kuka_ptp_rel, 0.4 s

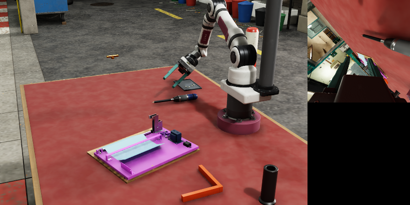R joints 95 56 95 21 100 -49, 162 -328 863, 83 40 -39, -56 54 -63, 45. Camera 795 1218 1456, -31 -87 -38, -94 34 -2

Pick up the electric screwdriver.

PTP_REL {A1 6.77, A2 -2.05, A3 11.42, A4 10.89, A5 -9.42, A6 16.17}
GRIP(48.7)
